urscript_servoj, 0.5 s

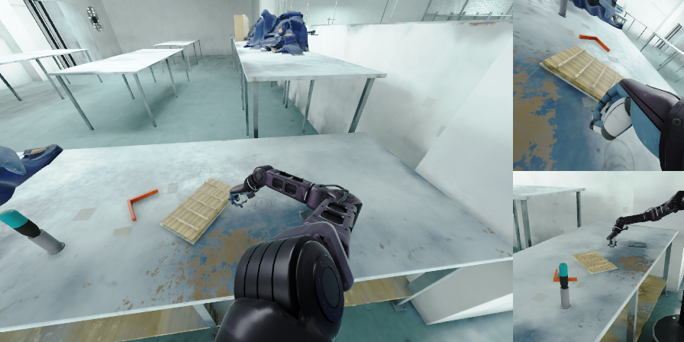R joints -42 55 40 93 86 -51 -16, 314 -500 69, 3 22 -97, 99 -14 0, 0, tips 15 32 90, 16 43 92, 5 36 58, -8 34 52, -17 33 48. Torso joints 667. Base. Head -70 39. Camera 79 -84 639, 26 -73 -63, -94 -33 0
servoj([-0.7354, 0.9519, 0.6978, 1.6153, 1.5053, -0.8840, -0.2837])
rq_move(255)
set_thumb([0.015, 0.032, 0.090])
set_index([0.016, 0.043, 0.092])
set_middle([0.005, 0.036, 0.058])
set_ring([-0.008, 0.034, 0.052])
set_little([-0.017, 0.033, 0.048])
set_torso([0.667])
set_base([0.000, 0.000, 0.0000])
set_head([-1.2295, 0.6817])

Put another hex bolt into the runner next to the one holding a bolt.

servoj([-0.7360, 0.9505, 0.6992, 1.6155, 1.5063, -0.8840, -0.2852])
set_thumb([0.015, 0.034, 0.090])
set_index([0.016, 0.041, 0.091])
set_little([-0.017, 0.033, 0.047])
set_base([0.001, 0.000, 0.1266])
set_head([-1.2284, 0.6820])
